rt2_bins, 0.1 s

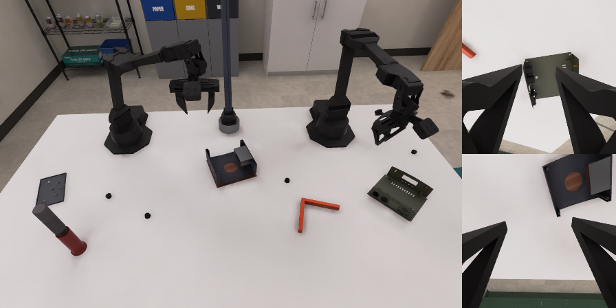R 271 -102 299, 6 -3 -100, -3 100 -4, 66. L 348 511 211, -3 3 -100, -47 88 4, 34. Camera 974 6 810, -70 0 -71, 2 100 -2

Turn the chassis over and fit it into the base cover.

0 128 128 128 128 128 128 0 129 145 122 127 127 135 123
